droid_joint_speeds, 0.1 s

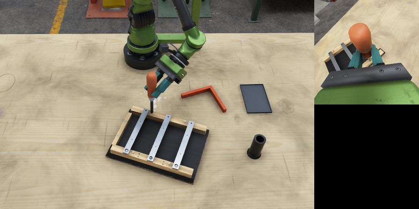R joints -24 13 15 130 -92 78 -64, 352 42 162, 51 -65 -56, -79 -61 0, 29. Camera 1101 52 983, -64 1 -77, 1 100 0

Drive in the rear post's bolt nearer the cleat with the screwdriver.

[-0.01, 0.03, 0.00, 0.00, -0.01, 0.00, 0.03, 1.00]
